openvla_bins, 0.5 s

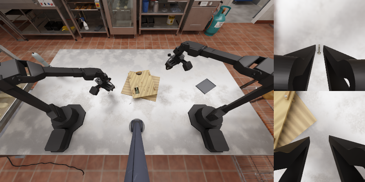R 240 -173 687, -12 37 92, 77 -56 32, 30. L -223 -6 720, 0 50 87, 85 46 -26, 12. Head 0 60. Camera 1412, 0 -50 -87

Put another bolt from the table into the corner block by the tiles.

128 128 128 128 128 128 115 127 129 129 128 122 116 45 128 128
